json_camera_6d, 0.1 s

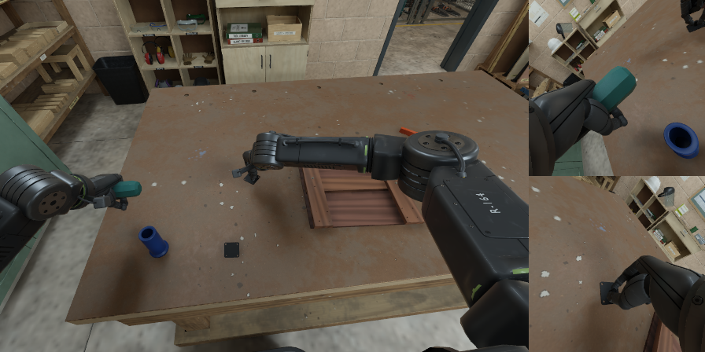R -37 -2 702, -1 65 76, -37 -70 61, 0, tips 13 31 103, 14 49 104, 5 37 56, -8 35 50, -18 34 45. L -328 64 565, 8 65 76, 0 76 -65, 0, tips 13 -37 98, 18 -21 93, 5 -35 65, -8 -31 63, -19 -31 61. Base. Camera 595, 0 -65 -76
{"right": {"position": [-0.037, -0.002, 0.702], "rotation": [-0.928, 0.279, -0.248, -0.374, -0.703, 0.605], "gripper": 0.000, "thumb": [0.013, 0.031, 0.103], "index": [0.014, 0.049, 0.104], "middle": [0.005, 0.037, 0.056], "ring": [-0.008, 0.035, 0.050], "little": [-0.018, 0.034, 0.045]}, "left": {"position": [-0.328, 0.064, 0.565], "rotation": [0.996, -0.057, -0.062, 0.004, 0.761, -0.648], "gripper": 0.000, "thumb": [0.013, -0.037, 0.098], "index": [0.018, -0.021, 0.093], "middle": [0.005, -0.035, 0.065], "ring": [-0.008, -0.031, 0.063], "little": [-0.019, -0.031, 0.061]}, "base": [0.000, 0.000, 0.000]}

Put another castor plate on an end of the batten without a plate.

{"right": {"position": [0.016, -0.018, 0.715], "rotation": [-0.988, 0.118, -0.102, -0.156, -0.747, 0.647], "gripper": 0.000, "thumb": [0.014, 0.034, 0.102], "index": [0.014, 0.046, 0.103], "middle": [0.005, 0.037, 0.056], "ring": [-0.008, 0.034, 0.050], "little": [-0.018, 0.034, 0.045]}, "left": {"position": [-0.328, 0.063, 0.564], "rotation": [0.997, -0.055, -0.059, 0.004, 0.761, -0.648], "gripper": 0.000, "thumb": [0.023, -0.051, 0.093], "index": [0.022, -0.003, 0.075], "middle": [0.005, -0.036, 0.061], "ring": [-0.009, -0.034, 0.055], "little": [-0.018, -0.033, 0.050]}, "base": [0.000, 0.000, 0.000]}
